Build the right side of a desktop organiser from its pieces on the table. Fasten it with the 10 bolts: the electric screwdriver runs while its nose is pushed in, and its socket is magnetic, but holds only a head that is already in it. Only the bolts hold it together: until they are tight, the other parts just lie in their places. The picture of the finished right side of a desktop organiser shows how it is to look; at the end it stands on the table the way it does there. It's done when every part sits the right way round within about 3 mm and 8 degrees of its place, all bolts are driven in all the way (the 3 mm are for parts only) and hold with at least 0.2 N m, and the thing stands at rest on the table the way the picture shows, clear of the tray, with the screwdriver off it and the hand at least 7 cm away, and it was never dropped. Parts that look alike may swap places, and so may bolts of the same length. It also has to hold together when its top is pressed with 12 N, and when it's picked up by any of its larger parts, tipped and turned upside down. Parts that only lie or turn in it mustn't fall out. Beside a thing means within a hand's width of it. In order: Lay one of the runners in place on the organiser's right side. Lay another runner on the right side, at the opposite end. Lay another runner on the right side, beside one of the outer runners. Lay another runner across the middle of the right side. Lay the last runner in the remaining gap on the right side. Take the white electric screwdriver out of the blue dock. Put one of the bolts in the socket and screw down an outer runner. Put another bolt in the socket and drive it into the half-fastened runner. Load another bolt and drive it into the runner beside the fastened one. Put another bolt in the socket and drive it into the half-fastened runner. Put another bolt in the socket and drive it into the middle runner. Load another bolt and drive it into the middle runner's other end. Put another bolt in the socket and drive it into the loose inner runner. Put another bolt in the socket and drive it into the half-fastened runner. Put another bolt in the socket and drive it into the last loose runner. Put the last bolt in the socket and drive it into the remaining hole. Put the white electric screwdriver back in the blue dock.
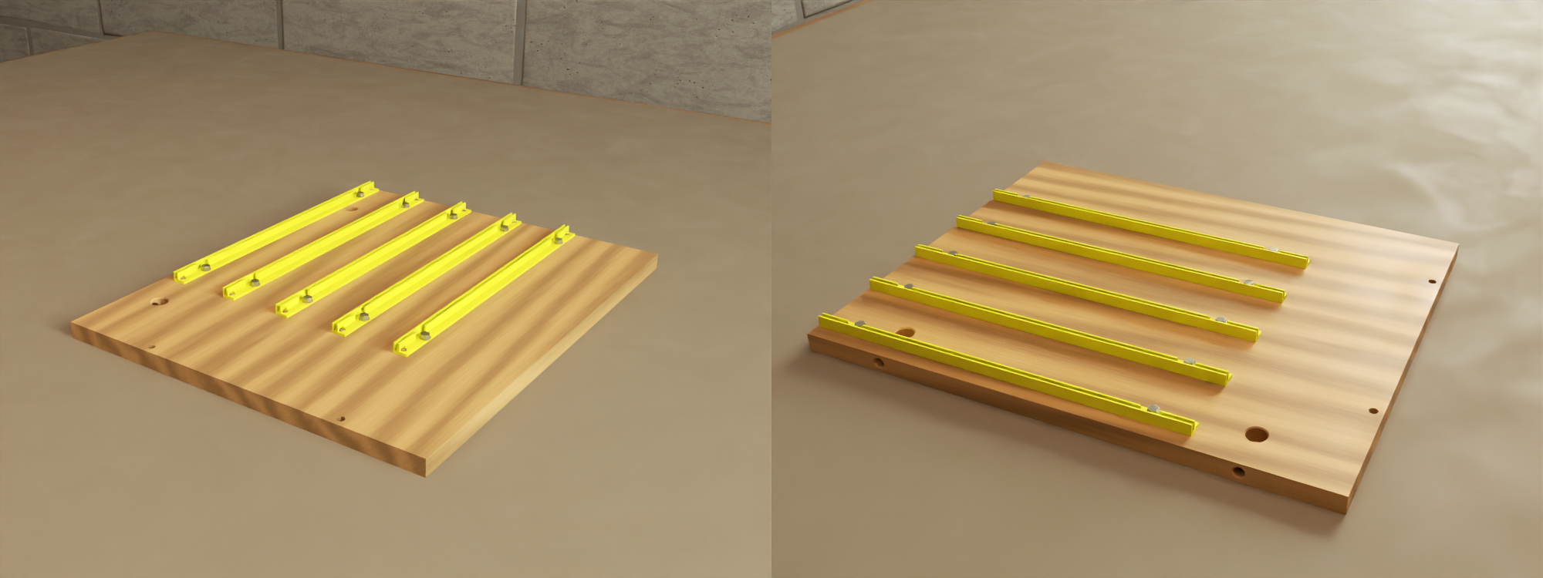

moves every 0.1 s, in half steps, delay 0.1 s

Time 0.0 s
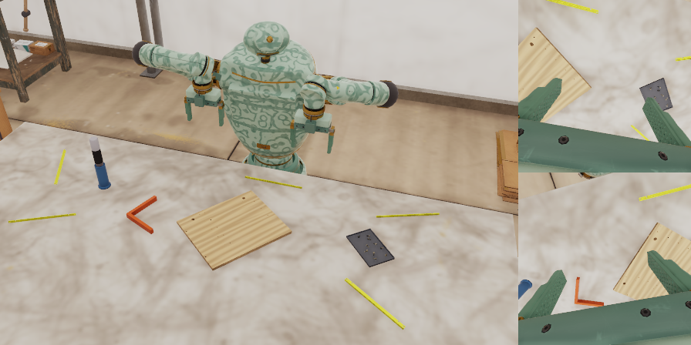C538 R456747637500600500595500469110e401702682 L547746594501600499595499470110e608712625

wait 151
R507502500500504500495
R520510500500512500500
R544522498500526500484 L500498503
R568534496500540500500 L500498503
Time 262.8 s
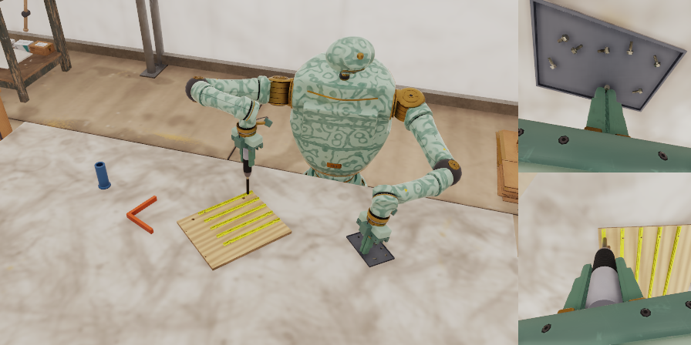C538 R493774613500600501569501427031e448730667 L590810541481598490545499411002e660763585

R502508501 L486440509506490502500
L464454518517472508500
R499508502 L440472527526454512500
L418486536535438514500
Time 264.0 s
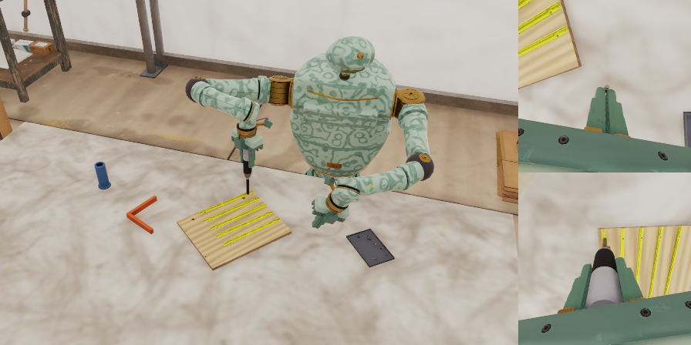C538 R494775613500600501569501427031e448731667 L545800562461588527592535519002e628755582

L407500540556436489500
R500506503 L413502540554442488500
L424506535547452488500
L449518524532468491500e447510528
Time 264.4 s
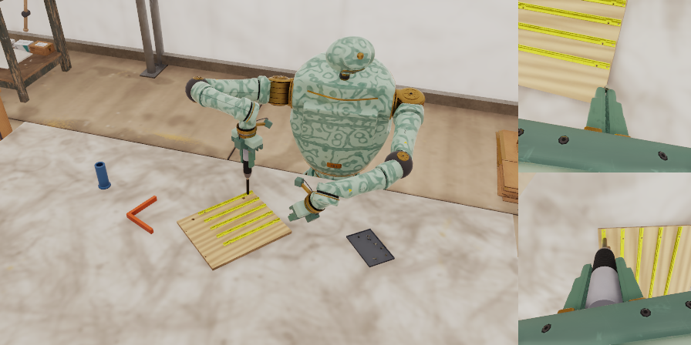C538 R493776613500600501569501427031e448731667 L529800570454579539577514562002e616755585

R500506500 L473530512515484496500
L490536503506494499500
L497536500
L500524500
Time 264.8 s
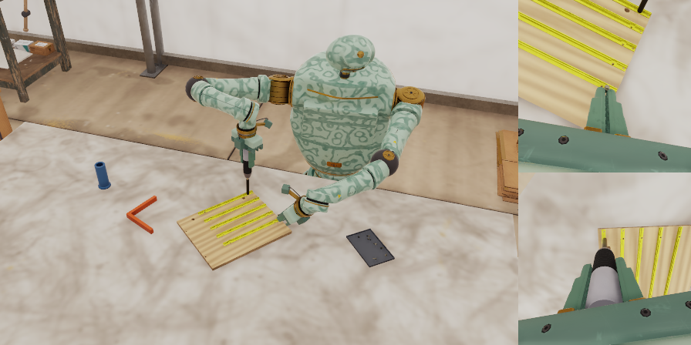C538 R494776613500600501569501427031e448730668 L521805573451575544567500574002e607758590

R500506503 L500516500
L500512500
L500510500
R500506500 L500506500
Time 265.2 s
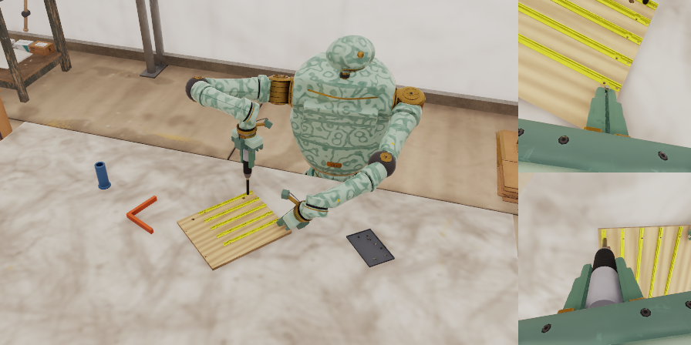C538 R494776613500600501569501428031e448730668 L521809573451575544567500574002e606760591

hold
L503508500
hold
hold
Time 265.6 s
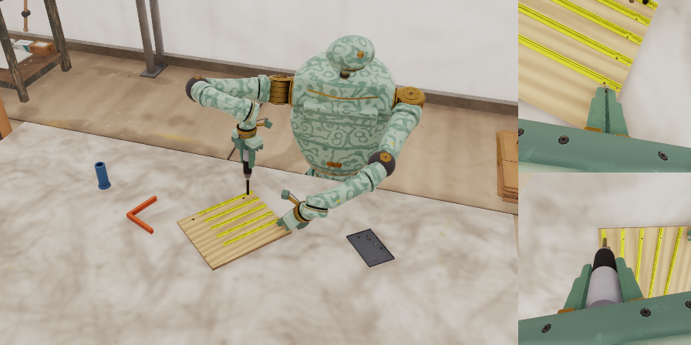C538 R494776613500600501569501428031e448730668 L521809573450574544567500575002e606760591

hold
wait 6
R502504501
R502500501
R500496500
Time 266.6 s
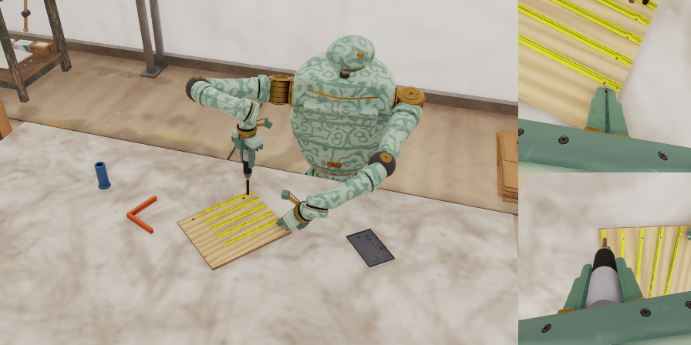C538 R494776613500600501569501428031e448730668 L521809573450574545567500575002e606760591

R500492500
R500490500
R502480501
R502464501
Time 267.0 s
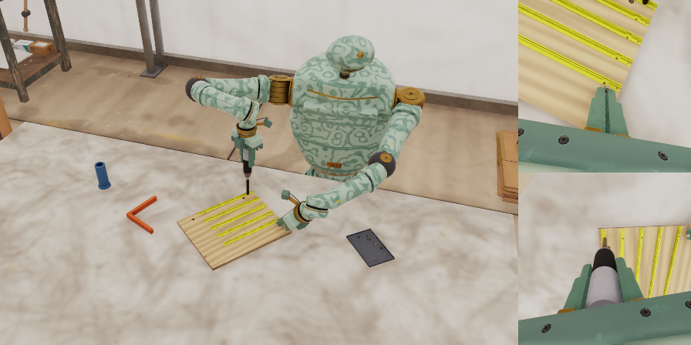C538 R494774613500600501569501427031e448730668 L521809573450574545567500574002e606760591

R504450495 L502504501
R512440484 L502496501
R527436470 L503480502502498501500
R544438455 L508458503502494507500
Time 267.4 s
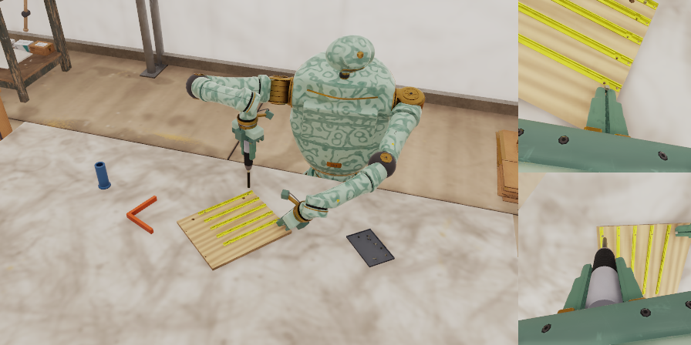C538 R495764611500600501569501427031e449726665 L521809573451575544567500575002e607760591

R554438441 L516438505508484516500
R558438433 L529424512519472532500e624518465
R558438433 L537416518528466543500
R558440436497500500500 L536416519529466544500
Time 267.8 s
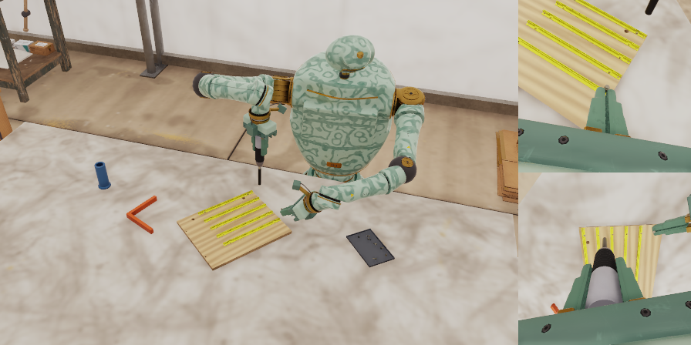C538 R506751598500600502569501427031e457717651 L525796574433562541554503584002e622761585

R558440436 L521430518524474535500
R558440436 L505456514513486520500
R556450442 L494480508
R552466451 L494492505503500502500
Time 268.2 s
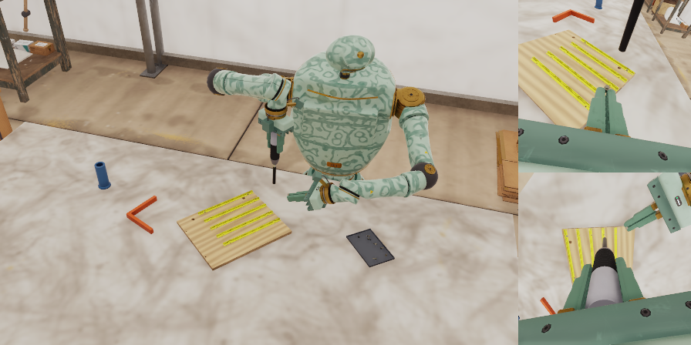C538 R519738583500600502569501427031e475705635 L528783578417542536540501591002e641767585

R545482464 L498496503502500501500
R533496480
R519502492
R507502498 L500500503
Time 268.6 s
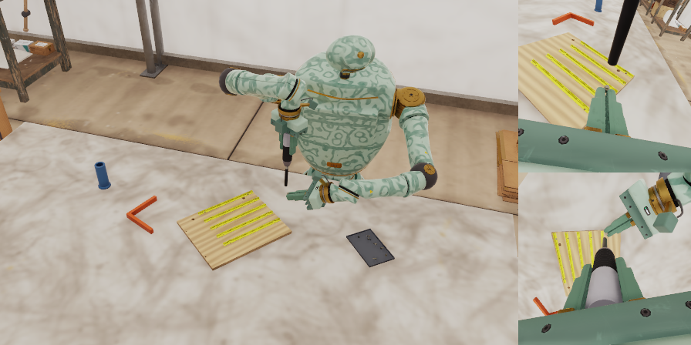C538 R527736578500600501569501427031e482703631 L528783578416541537540500591002e641767585

hold
hold
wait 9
R502504504
R505520506
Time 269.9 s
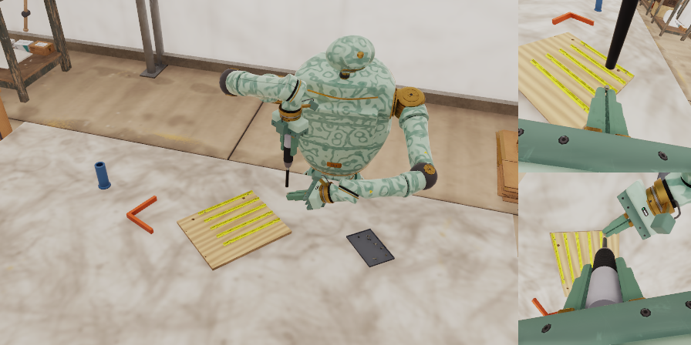C538 R527737577500600501569501427031e482703630 L528783578417541537540500591002e641767585

R506528505
R505528504
R503518502
R500510503
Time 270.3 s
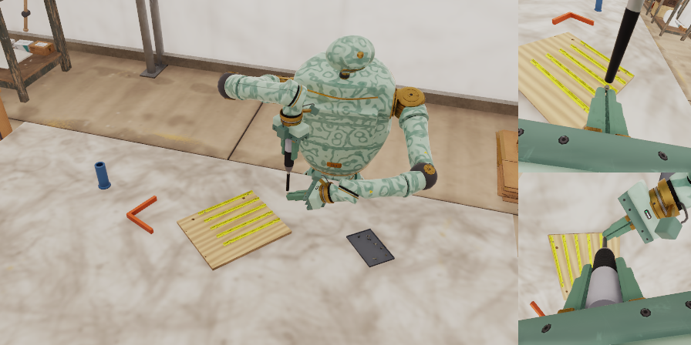C538 R528743578500600501569501427031e480707629 L528783578417541537540500591002e641767585

R500504503
R500502503
R502502501
R500500503
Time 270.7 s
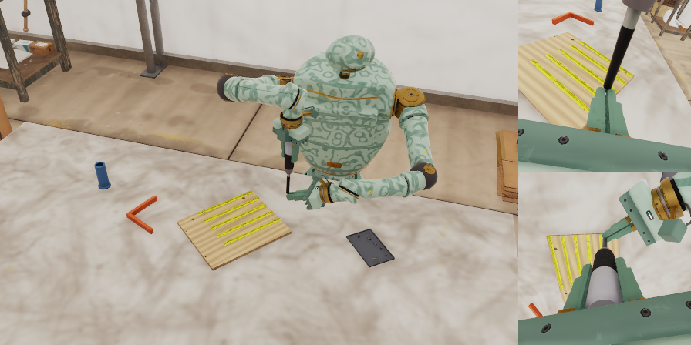C538 R528744578500600500569500427031e480708629 L528783578417541537540500591002e641767585

hold
R500498503
hold
hold
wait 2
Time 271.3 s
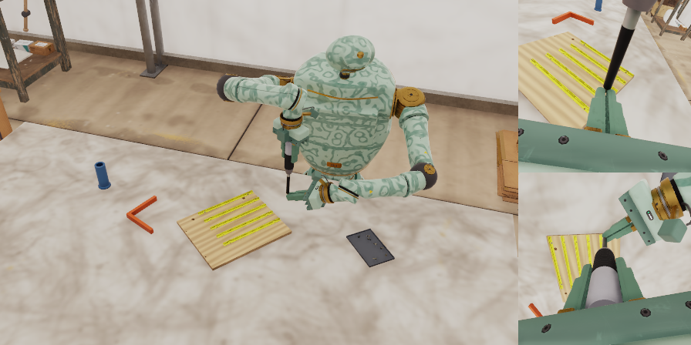C538 R528744578500600500569500427031e480708629 L528783578417541537540500591002e641767585

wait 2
R500498503500510500500e499510494
R500498503500550500500
R502498501500592500500
R502498501500612500500
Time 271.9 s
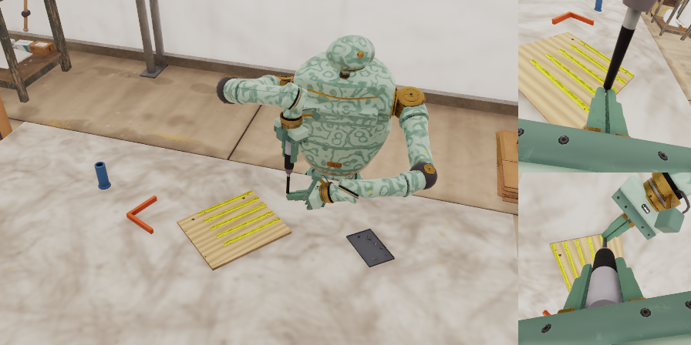C538 R528744578500600500540500409031e480710628 L528783578417541537540500591002e641767585

R502498501500602500500
R500498503500552500500
R500498503501514498500
R500498503503538500500
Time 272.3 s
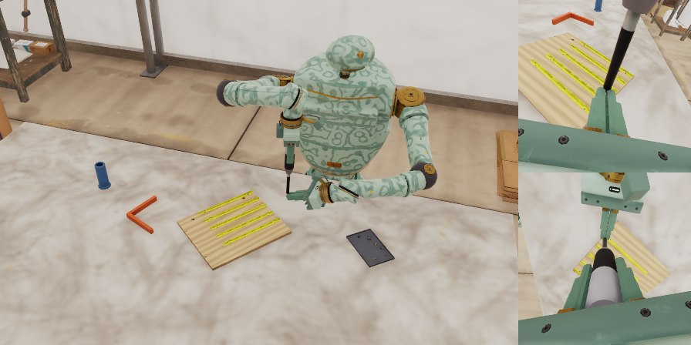C538 R528744578500600500497500400031e479712627 L528783578417541537541500591001e641767585

R500496503503586500500
R500496503500610500500e500522490
R500496503500602500500 Le501500498
R502500501501550498500
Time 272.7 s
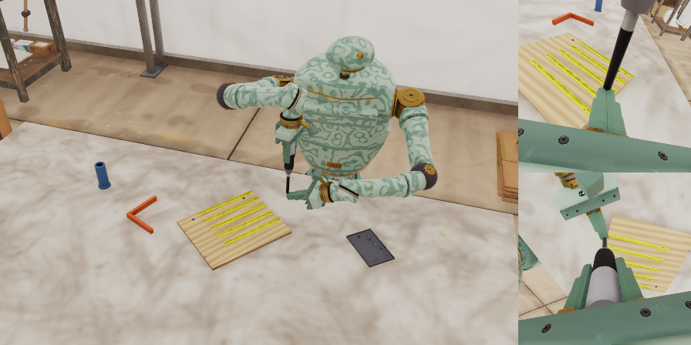C538 R528745578500600500442500419031e479714626 L528783578417541537540500591000e641767585

R502496504501502498500
hold
R502500501503494500500
R502496501
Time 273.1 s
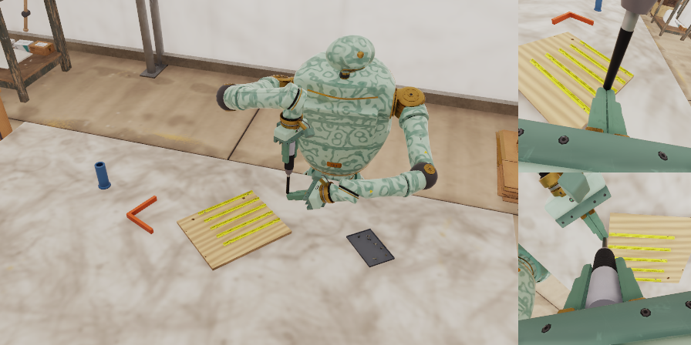C538 R528745578500600500435500424031e480715626 L528783578417541537541500591001e641767585

R502494504
hold
hold
hold
hold
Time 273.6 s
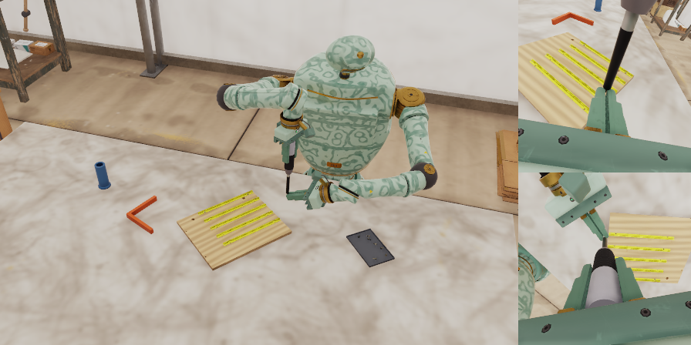C538 R528744578500600500435500424031e480715626 L528783578417541537541500591002e641767585

hold
L500498500
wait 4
R500496503
hold
R502494504
hold
R502496504
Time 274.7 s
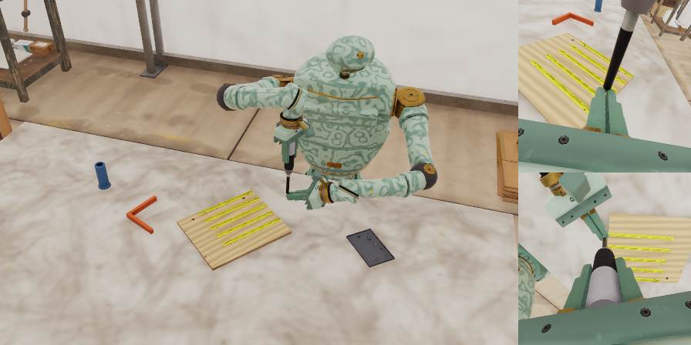C538 R528744578500600500435500424031e480715626 L528783578417541537541500591002e641767585

hold
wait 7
L500500500500500500514
L500500500500500500507
L500500503
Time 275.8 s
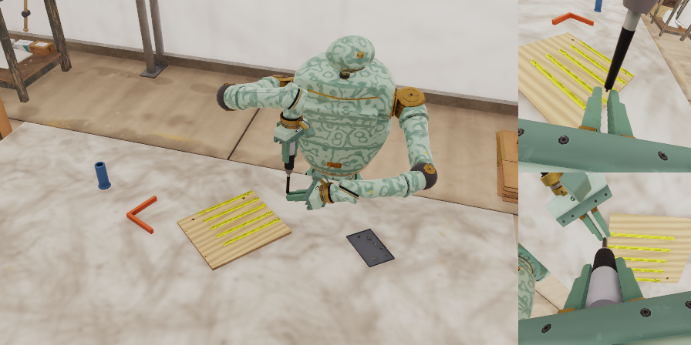C538 R528744578500600501435501424031e480715626 L528783578417541537541500591016e641767585

hold
hold
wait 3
L503496500
R500492503 L508490496
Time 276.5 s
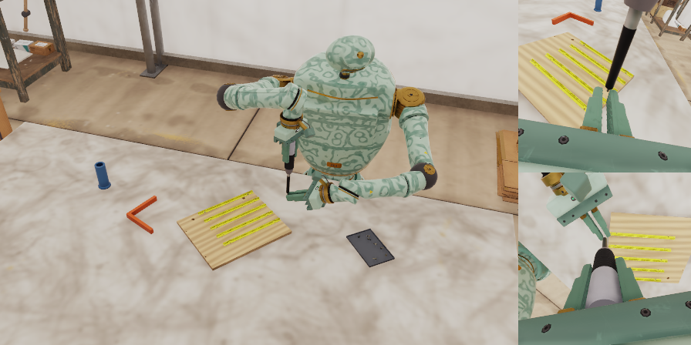C538 R528744578500600501435501424031e480715626 L528783578417541537541500591008e641767585

R499486502 L519484492496500499500
R489484502 L534482485484506501500
R473490502 L547486478469514502500
R446506502 L553498472447526500500
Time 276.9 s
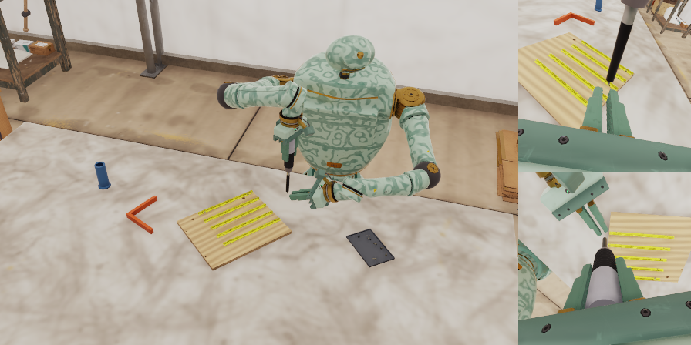C538 R527742578500600501435501424031e480713626 L532781576417543536542505591007e644765584

R422518501 L554512468430538500500
R408526503 L556520465423546500500
R405528504 L559520464424552498500
R405530504 L559520464425556496500
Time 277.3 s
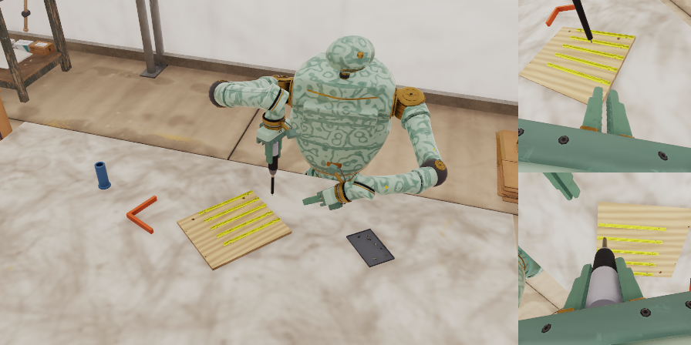C538 R510747578501600501435501424031e469716635 L545783568427560532564546561007e649762583

R403530502 L559520464428558496500
R404530501e464526535 L559520464434562495500
R404528501 L560520463436566492500
R403530502 L560520463440570490500
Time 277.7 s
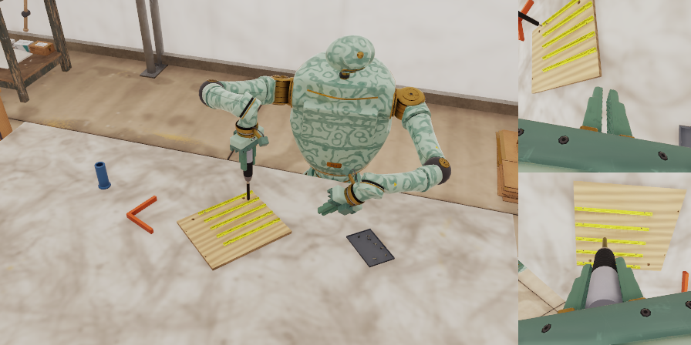C538 R490754578501600501435501424031e461721642 L557788560441577526579561500007e650760583

R403526502 L560518463443572490500
R405528504 L559520464446574489500
R412530501 L559520462450576487500
R432536501499500502500 L560520463455580484500
